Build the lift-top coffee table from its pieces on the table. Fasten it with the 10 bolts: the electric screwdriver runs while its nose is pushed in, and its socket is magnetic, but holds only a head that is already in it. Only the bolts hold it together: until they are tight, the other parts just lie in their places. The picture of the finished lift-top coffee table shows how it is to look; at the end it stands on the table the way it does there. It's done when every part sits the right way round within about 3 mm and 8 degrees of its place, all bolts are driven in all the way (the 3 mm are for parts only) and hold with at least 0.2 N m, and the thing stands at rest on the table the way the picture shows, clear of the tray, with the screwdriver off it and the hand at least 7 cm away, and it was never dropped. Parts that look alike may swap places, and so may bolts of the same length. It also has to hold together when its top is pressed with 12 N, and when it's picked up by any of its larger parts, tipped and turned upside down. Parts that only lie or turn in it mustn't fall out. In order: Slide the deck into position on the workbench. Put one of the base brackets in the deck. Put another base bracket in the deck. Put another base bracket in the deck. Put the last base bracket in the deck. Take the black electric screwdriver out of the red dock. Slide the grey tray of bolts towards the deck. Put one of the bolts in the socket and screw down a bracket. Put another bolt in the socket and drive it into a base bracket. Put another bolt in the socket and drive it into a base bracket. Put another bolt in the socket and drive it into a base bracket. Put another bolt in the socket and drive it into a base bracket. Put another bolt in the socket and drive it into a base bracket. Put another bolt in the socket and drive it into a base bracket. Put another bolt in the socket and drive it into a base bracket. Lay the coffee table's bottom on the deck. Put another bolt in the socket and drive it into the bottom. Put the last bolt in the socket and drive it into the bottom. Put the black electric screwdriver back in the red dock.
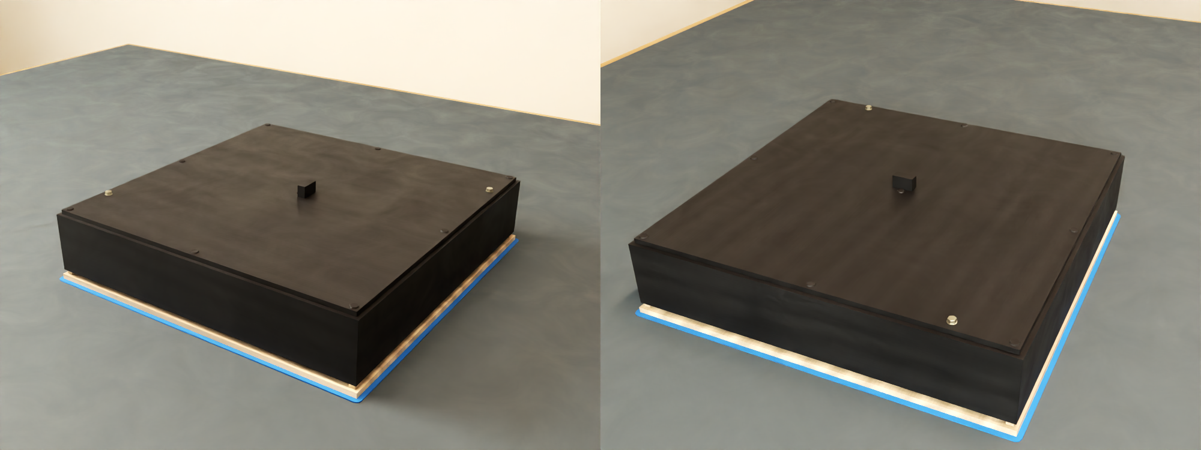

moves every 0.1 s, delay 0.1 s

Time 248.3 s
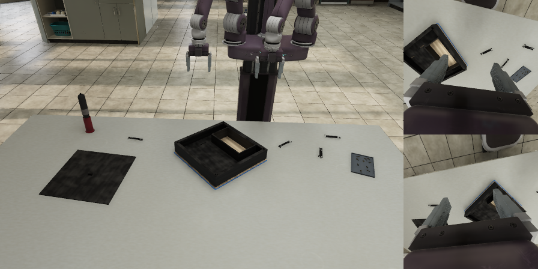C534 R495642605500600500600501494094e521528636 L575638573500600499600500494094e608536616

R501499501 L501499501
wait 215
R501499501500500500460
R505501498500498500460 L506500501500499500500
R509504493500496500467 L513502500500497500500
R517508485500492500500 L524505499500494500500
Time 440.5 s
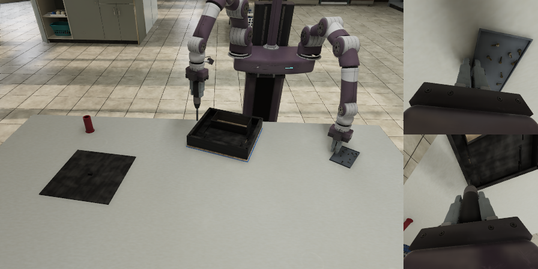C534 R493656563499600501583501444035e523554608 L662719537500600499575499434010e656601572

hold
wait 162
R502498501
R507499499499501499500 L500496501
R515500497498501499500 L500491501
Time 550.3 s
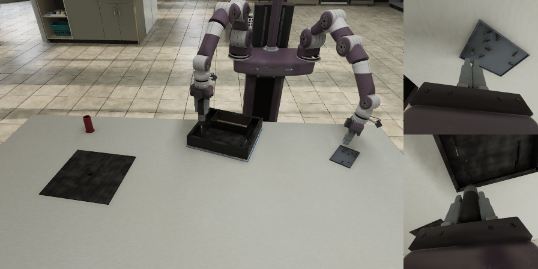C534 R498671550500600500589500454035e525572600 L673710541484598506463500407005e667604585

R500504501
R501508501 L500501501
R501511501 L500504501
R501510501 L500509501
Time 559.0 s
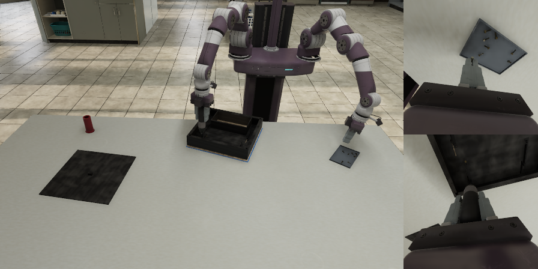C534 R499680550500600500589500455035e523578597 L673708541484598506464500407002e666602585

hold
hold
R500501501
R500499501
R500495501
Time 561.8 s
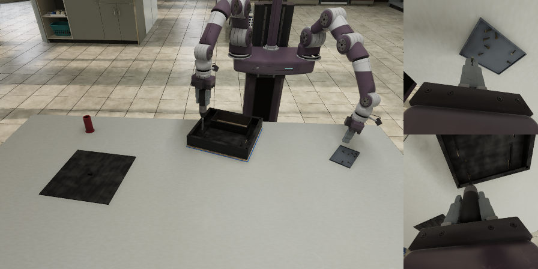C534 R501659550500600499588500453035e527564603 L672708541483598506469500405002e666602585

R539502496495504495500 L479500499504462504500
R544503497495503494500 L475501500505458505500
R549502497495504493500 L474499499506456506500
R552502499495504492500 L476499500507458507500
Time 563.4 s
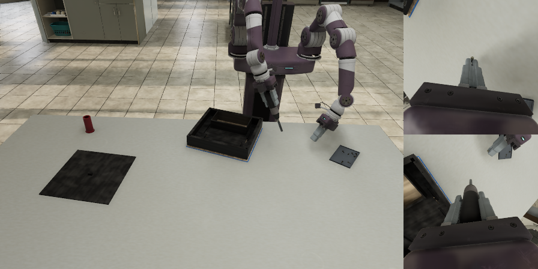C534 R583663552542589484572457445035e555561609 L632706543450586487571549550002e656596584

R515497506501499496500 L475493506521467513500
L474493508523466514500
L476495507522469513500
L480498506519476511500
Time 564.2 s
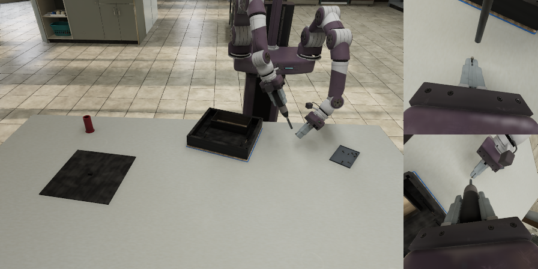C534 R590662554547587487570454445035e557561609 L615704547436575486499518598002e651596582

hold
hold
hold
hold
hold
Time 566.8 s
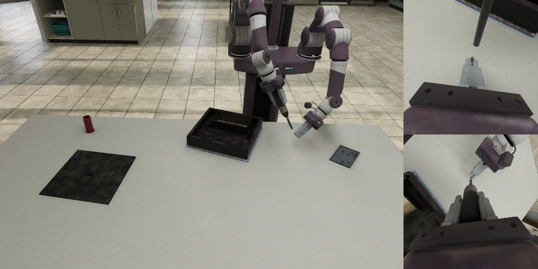C534 R590662554547587487570454445035e557561609 L614703548436576485498517598002e650595582

L492488503
L494491503
L496493503
L498495501
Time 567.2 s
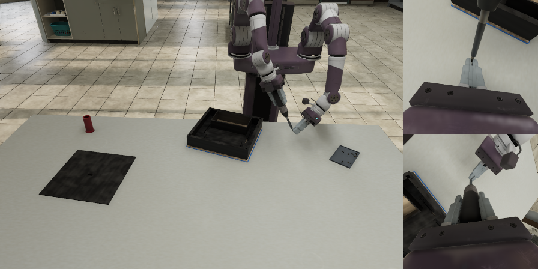C534 R590662554547587487570454445035e557561609 L610698549436576486498517598002e648591584

L499497501
hold
L500499501
hold
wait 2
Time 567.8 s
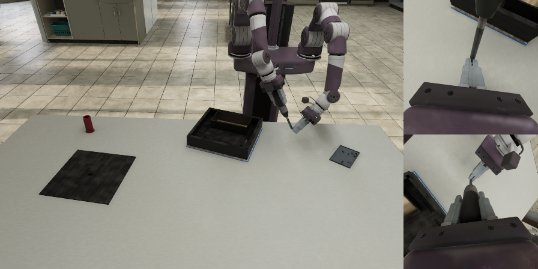C534 R590662554547587486570454445035e557561609 L610697549436575486498517598002e647590584

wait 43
R500499501498497500500
R500499501495491501500
R500499501492486502500
R500499501491484502500
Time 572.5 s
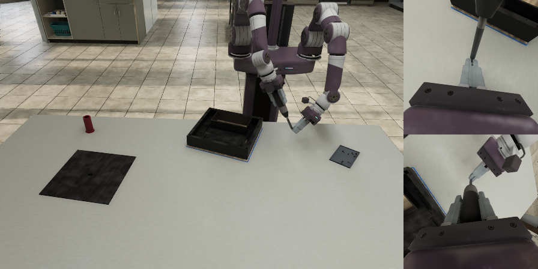C534 R590662554547587487575452453035e557561609 L610697549436576486498517598002e647590584

R500498501490484502500
R501498501490483502500
R501498501490483502500
R501498501491483502500
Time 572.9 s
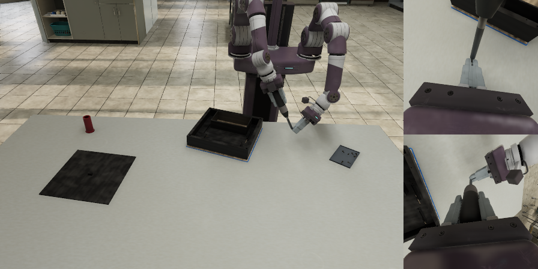C534 R590662554547587486585451480035e557562610 L610697549436576486498517598002e647590584

R500499502491484502500
R500499502491484502500
R499499501491484502500
R499499501491483502500
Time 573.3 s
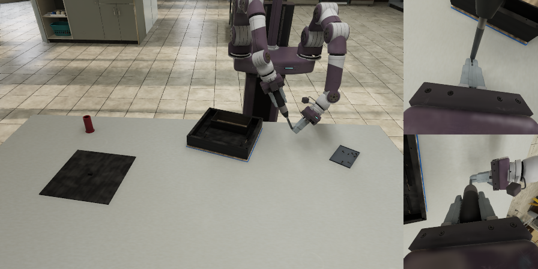C534 R590662554547587486588454510035e557564611 L610697549436576486498517598002e647590584

R499499500491483502500
R500498500491484502500
R501498500490484502500
R501498501490484502500
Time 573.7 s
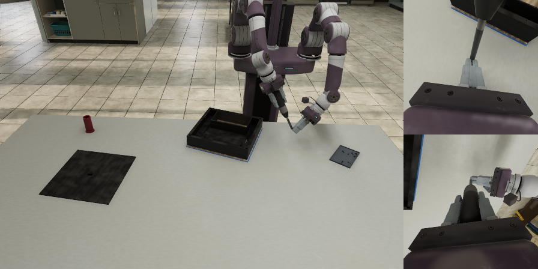C534 R590663554547587486585459533035e556565612 L610697549436575486498517598001e647590584

R501498501490483503500
R501498502490483502500
R500499501491484502500
R500499501491484502500
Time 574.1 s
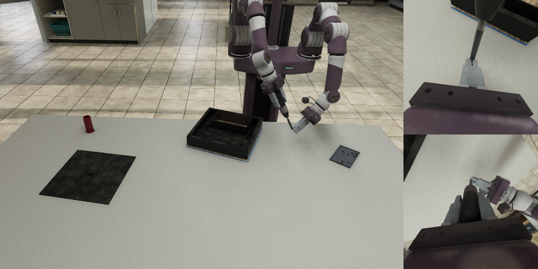C534 R591663554547587486575469558035e556566613 L610697549436575486498517598002e647590584

R500499501491484502500
R500498501490483502500
R500498501490483502500
R500498501491484502500
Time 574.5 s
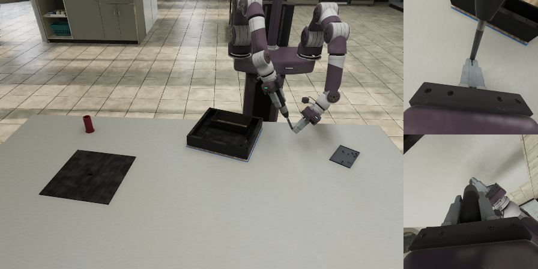C534 R591663554547587486560481578035e556567614 L610697549436576486498517598002e647590584

R500499501491484502500
R500499501490484502500
R500498501490483502500
R500498501491483502500
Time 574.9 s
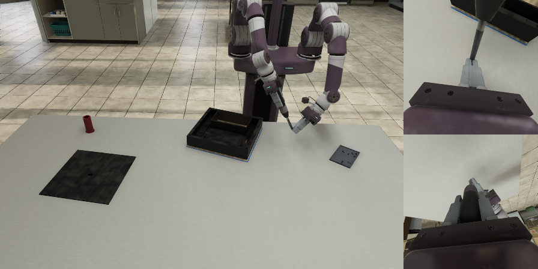C534 R591663554547587485540494592035e556568615 L610697549436576486498517598001e647590584

R501499501491483502500
R501499501490483502500
R500498502492486502500
R500498501
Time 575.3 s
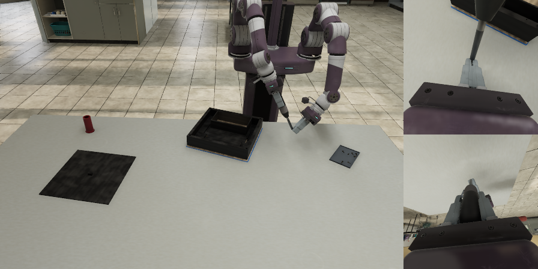C534 R591663554547587485516508598035e556569616 L610697549436576486498517598002e647590584

R500499501499498499500
hold
hold
Re501494495
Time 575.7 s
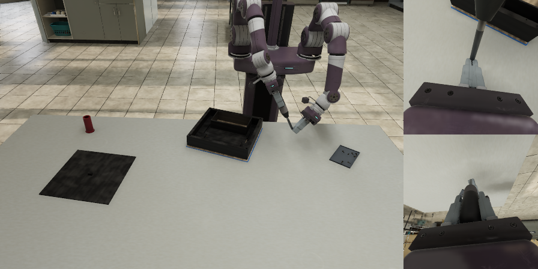C534 R591663554547587486512510599035e556570616 L610697549436576486498517598001e647590584

hold
hold
hold
hold
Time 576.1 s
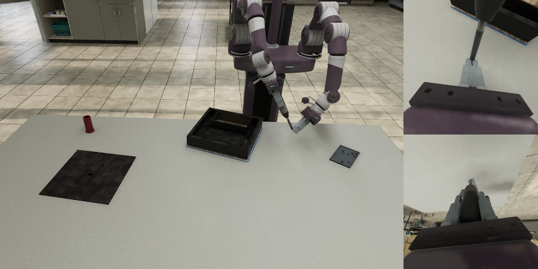C534 R591663554547587485513510599035e556568615 L610697549436576486498517598001e647590584

hold
hold
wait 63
L499499501500500500514
L499499501500500500509
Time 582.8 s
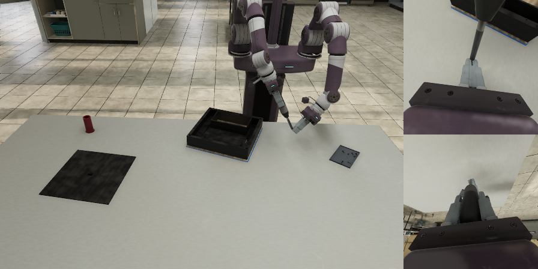C534 R591663554547587485513510599035e556568615 L610697549436576486498517598001e647590584

R500498501
R500499501
R500498501 L501499501
L503498501
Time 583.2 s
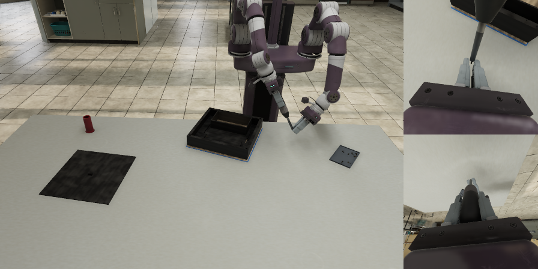C534 R591663554548587486513509599035e556568614 L610697549436576486498517598010e647590584

R499496501 L506497501499501500500
R498495502 L513497500497503498500
R497493501500501501500e499494499 L520498497494507495500
R492492500502505501500 L528502493489513490500
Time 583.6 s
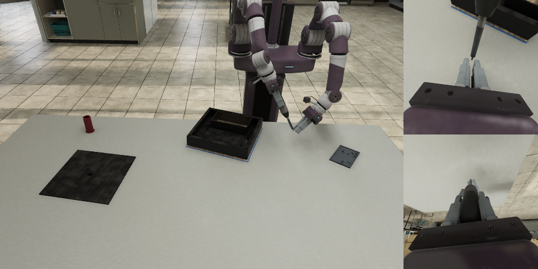C534 R591662554548587486513509599035e556568615 L613697549436576486500519598010e649589584

R487491498505510502500 L534506489485519485503
R482494496508516503500 L538510487483524481500
R478496494511521504500 L540510486483528479497
R475498494512525505500 L542510486486530479500
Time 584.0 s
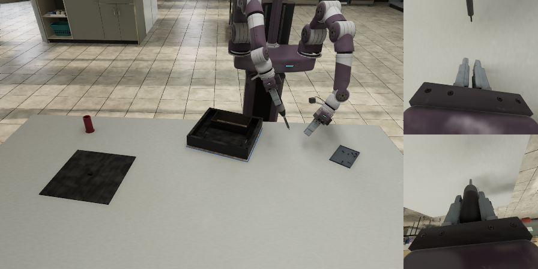C534 R586660553543589485526504597035e555564614 L626699544448584485530535589013e653589584

R473498493512527506500 L544509486489533479500
R472498493512529506500 L547508488491536479500
R470498494512530507500 L549506489492538479500
R471497495511530507500 L548504490493538480500
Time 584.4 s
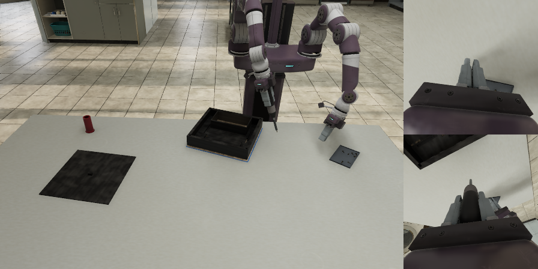C534 R575660550530595488560491580035e554561610 L644703539467594489575533558007e657590581

R471496495510529507500 L545503491494537480500
R472495496508528507500 L541503493495534482500
R472495496507528507500 L535504494495529484500
R471494497507529508500 L526507496495521487500
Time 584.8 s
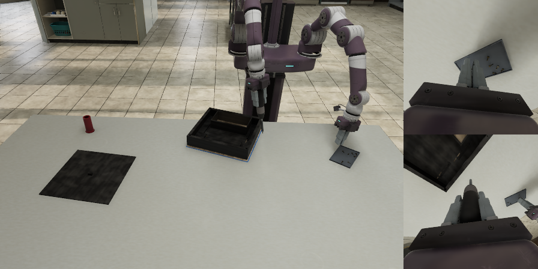C534 R562659547515599493590490543035e552560606 L665706534490599492599511503007e662592578

R471495498507529508500 L516510498497513491500
R475498498505525508500 L507510500498506495500
R481505499503519506500 L502506500
R489512500502512504500 L500503501
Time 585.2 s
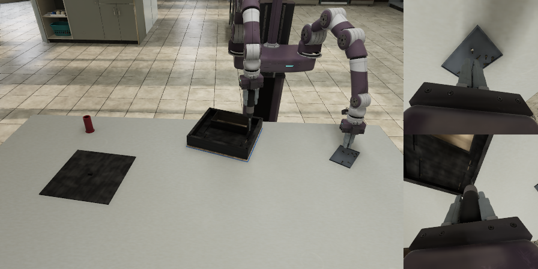C534 R552658546503600498600497509035e551560604 L671709533498599489599500487007e662595578

R494517501501506502500
R498520501 L500499501
R499520501
R500514501
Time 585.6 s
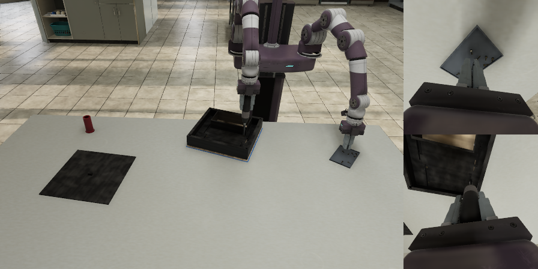C534 R549665546499600500600501498035e550564600 L671710533499599489599500487007e662596578

R500508502
hold
hold
hold
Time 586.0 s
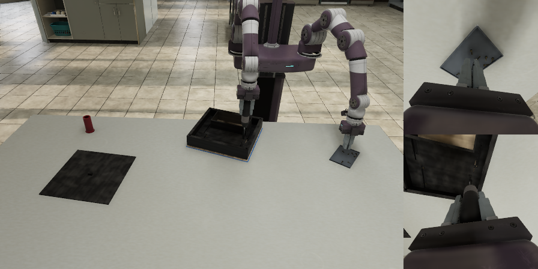C534 R549670546499600500600501498035e550567598 L671710533499599489599500487007e662596578

R499498501
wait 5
R500498501
hold
hold
hold
hold
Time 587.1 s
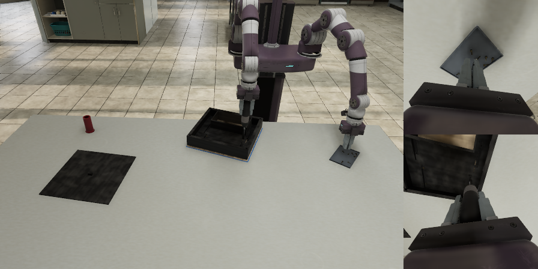C534 R549670546500600500600500498035e550567598 L671710533499599489599500487007e662596578

hold
hold
hold
hold
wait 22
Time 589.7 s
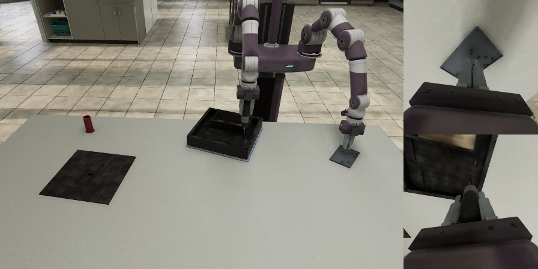C534 R549670546500600500600500498035e550567598 L671710533499599489599500487007e662596578

hold
hold
hold
hold
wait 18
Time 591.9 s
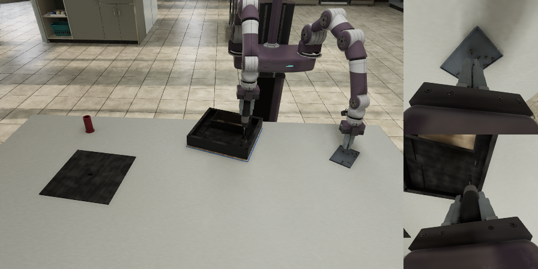C534 R549670546500600500600500498035e550567598 L671710533499599489599500487007e662596578

hold
hold
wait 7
R500500502
R500505502
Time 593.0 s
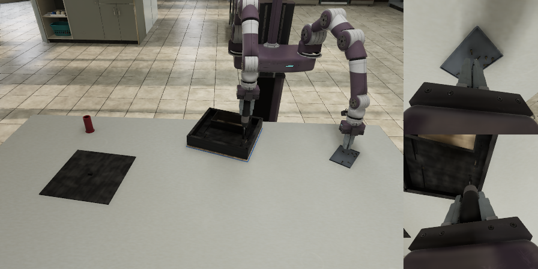C534 R549670546500600500600500498035e550567598 L671710533499599489599500487007e662596578

R499509503 L500501501
R499509503 L499505501
R499507502 L499509501500499500500
R500505502 L499513501
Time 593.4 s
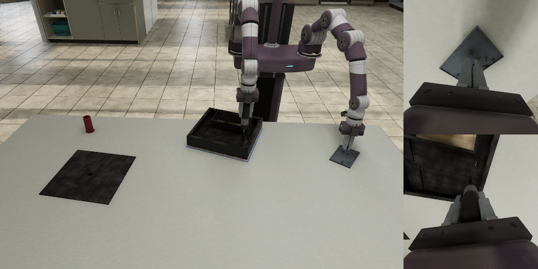C534 R549674547500600500600500498035e550569597 L671712533499599489599500487007e662597578

R500502502 L500512500500499500500
R500501501 L500511501
R500500501 L500508501
L500506501
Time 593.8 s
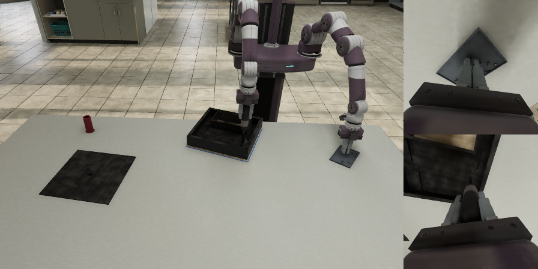C534 R549676547500600500600500498035e550570597 L671717533499599489599500488007e662601577

R500499501 L500504502
L500502501
R500499501 L500501501
hold
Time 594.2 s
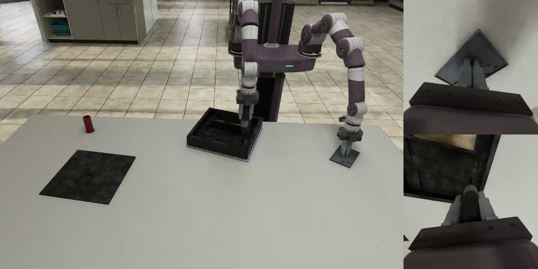C534 R549677547499600500600501498035e550570596 L671719533499599489599500488007e662604576

hold
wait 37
R499498501
R499497501
R499497501
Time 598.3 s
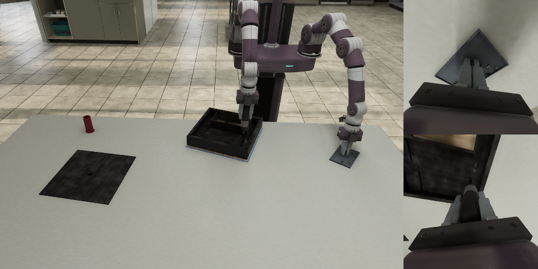C534 R549677547500600500600500498035e550570596 L671719533499599489599500488007e662604576

R499497501
hold
R500499501
hold
R500500501
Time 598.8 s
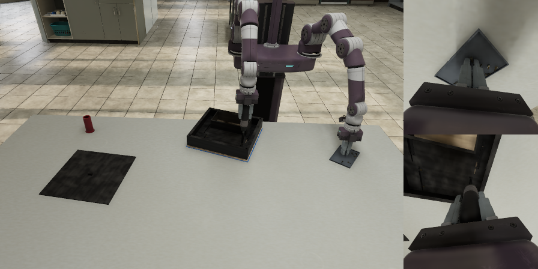C534 R549676547500600500600500498035e550570596 L671719533499599489599500488007e662604576

hold
R500500501
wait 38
R500498501
hold
R500497500
hold
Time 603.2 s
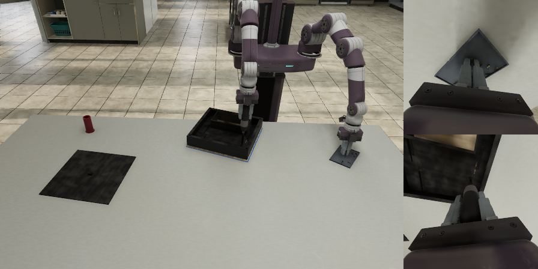C534 R549677547499600500600501498035e550570596 L671719533499599489599500488007e662604576

R500498500
hold
R500499501
R500500501
hold
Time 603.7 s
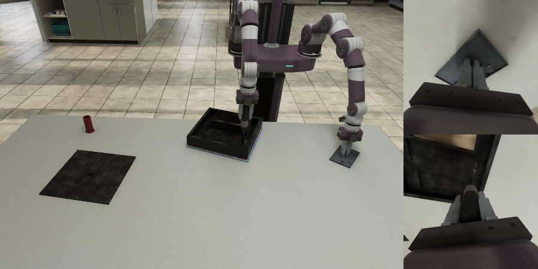C534 R549677547500600500600500498035e550570596 L671719533499599489599500488007e662604576

hold
hold
hold
hold
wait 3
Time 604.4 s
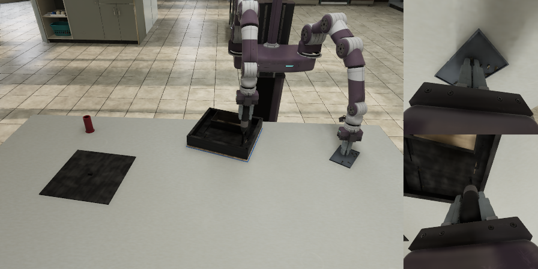C534 R549677547499600500600501498035e550570596 L671719533499599489599500488007e662604576

hold
R500499501
hold
hold
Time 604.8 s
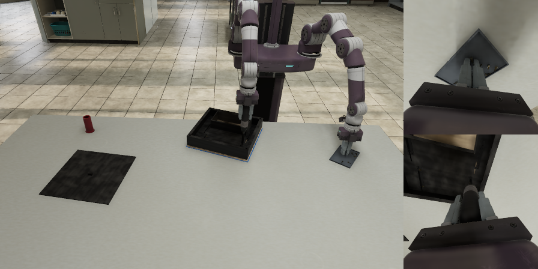C534 R549677547499600500600501498035e550571596 L671719533499599489599500488007e662604576

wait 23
L499500501
R500500501 L499500500
R500501502
R500501501 L499499500499500500494
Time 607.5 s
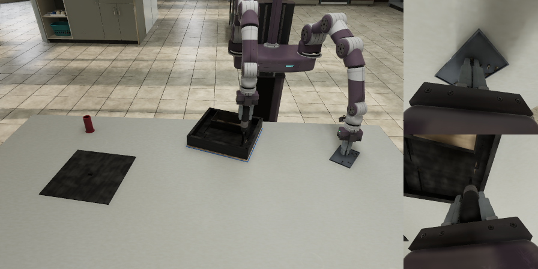C534 R549678547499600500600501498035e550571596 L671719533499599489599500488007e662604576

R500501501
R500501501
R500502502 L501500501500500500500
R500503502
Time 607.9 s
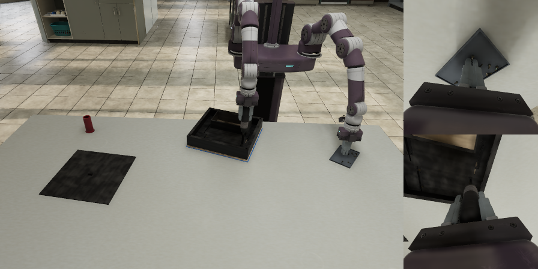C534 R549678547499600500600501498035e550571596 L671719532499599488599500488002e662604576

R500503501 L500499501
R500503501 L500497500
L499493500
L499489500
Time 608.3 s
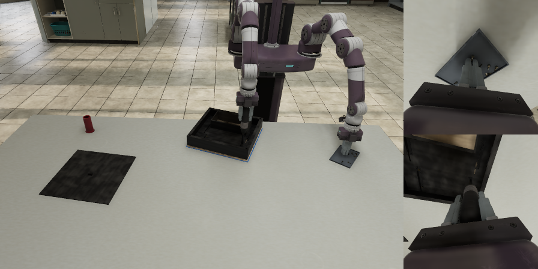C534 R549679547499600500600501498035e550572595 L671719533499599489599500488002e662604576

L499484501
L500481501
L500479501
R500503501 L499481501
